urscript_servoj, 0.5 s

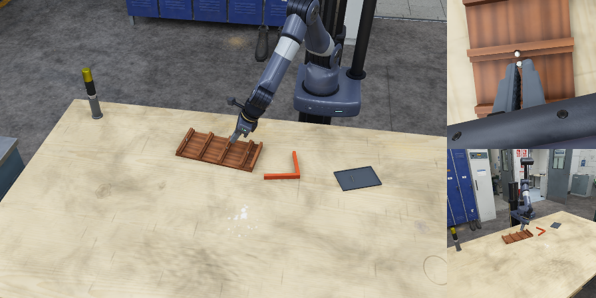R joints 26 45 84 -34 45 86, 495 -307 74, 1 -45 -89, -100 -4 1, 6. Torso joints 430. Base. Camera 1846 -49 1256, -73 -16 -67, -20 98 -2
servoj([0.4479, 0.7790, 1.4581, -0.6014, 0.7800, 1.4954])
rq_move(241)
set_torso([0.430])
set_base([0.000, 0.000, 0.0000])

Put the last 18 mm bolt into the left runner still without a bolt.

servoj([0.5217, 0.9348, 1.3079, -0.9280, 0.8417, 1.7947])
rq_move(255)
